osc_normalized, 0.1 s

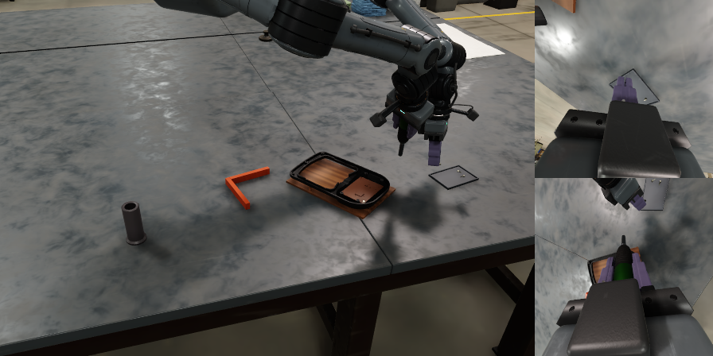R 458 82 219, -10 56 -82, 92 -26 -29, 31. L 522 240 57, 16 -16 -97, -5 98 -17, 2. Base. Camera 659 -967 758, -40 73 -56, 88 48 0

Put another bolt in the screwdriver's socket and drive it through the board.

[0.000, 0.000, 0.000, 0.000, 0.000, 0.000, 1.00, -0.024, -0.012, 0.003, -0.019, -0.048, -0.098, 1.00, 0.000, 0.000, 0.000]
